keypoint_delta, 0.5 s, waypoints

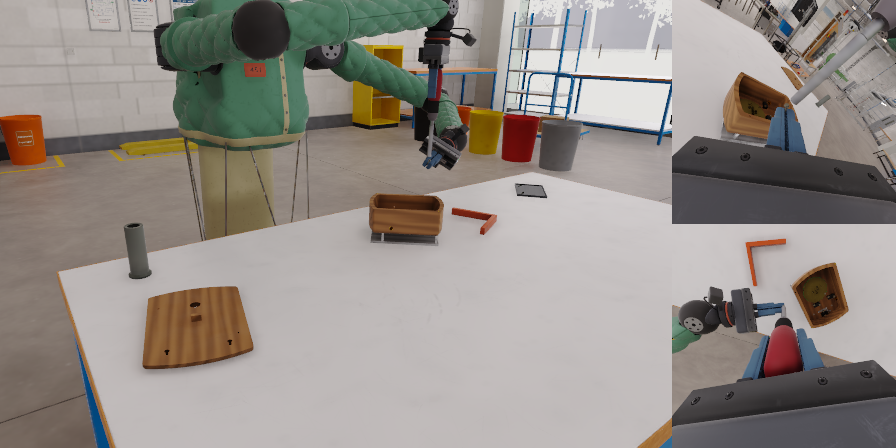R 260 116 1336, -1 100 1, -38 0 -92, 35. L 262 309 1348, -51 17 -84, -80 -46 39, 2. Camera 477, 0 34 94, 100 -1 0

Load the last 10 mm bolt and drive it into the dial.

R500499500487500469513500533 L498495501506498497499493501
